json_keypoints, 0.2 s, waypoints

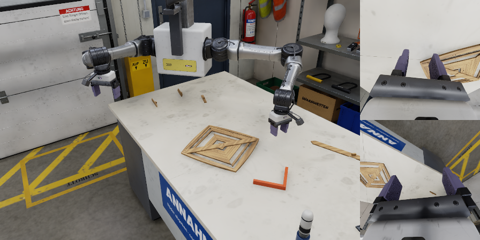R 625 -144 342, 0 0 -100, 0 -100 0, 94. L 379 598 113, 0 0 -100, 71 -71 0, 48. Base. Camera 1634 618 896, -80 -33 -51, -35 94 -6
{"right": {"points": [625.1, -144.5, 462.0, 624.8, -87.3, 342.1, 625.1, -201.3, 341.9]}, "left": {"points": [379.4, 598.5, 233.2, 403.1, 574.2, 113.2, 355.3, 622.1, 113.1]}, "base": [0.0, 0.0, 0.000]}

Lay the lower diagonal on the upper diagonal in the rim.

{"right": {"points": [625.2, -144.5, 462.1, 624.9, -87.4, 342.1, 625.2, -201.4, 342.0]}, "left": {"points": [364.1, 641.8, 225.1, 389.7, 619.4, 105.1, 338.3, 663.4, 105.0]}}
